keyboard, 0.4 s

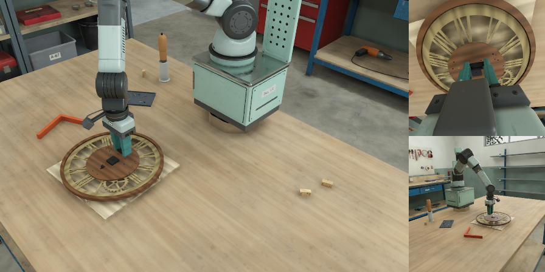R -236 725 861, 1 100 0, 74 0 -67, 31. Camera 791, 1 62 79, 100 -2 0

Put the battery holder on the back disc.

> a7 f11 w1 q1 x31
